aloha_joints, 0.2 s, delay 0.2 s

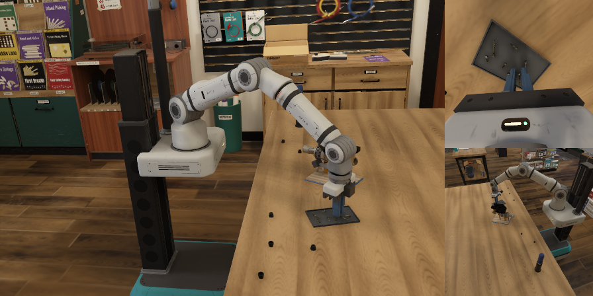R joints 35 60 66 7 58 -4, 623 -366 26, 0 12 -99, 57 81 10, 11. Torso joints 455. Base. Camera 529 -1617 758, -19 91 -38, 98 18 -7
[0.610, 1.042, 1.157, 0.119, 1.016, -0.070, 0.10, 0.455, 0.000, 0.000, 0.000]

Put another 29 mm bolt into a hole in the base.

[0.609, 1.048, 1.156, 0.120, 1.010, -0.070, 0.10, 0.455, 0.000, 0.000, 0.000]
